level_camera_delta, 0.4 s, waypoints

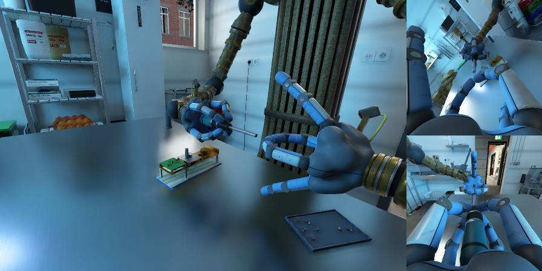R 61 141 528, 59 0 -81, -57 71 -42, 27, tips 0 -22 176, 23 1 175, 0 24 176, -24 1 176. L 154 140 403, -59 0 80, 80 0 59, 0, tips 0 9 163, 134 0 167, 0 -10 163, -136 0 166. Base. Camera 345, 0 32 95, 100 -1 0

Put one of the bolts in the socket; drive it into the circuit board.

R500499500500500500485t497515491i479503487m497459467r538506472 L500500500t500498498m500502499r496500496 B500500500
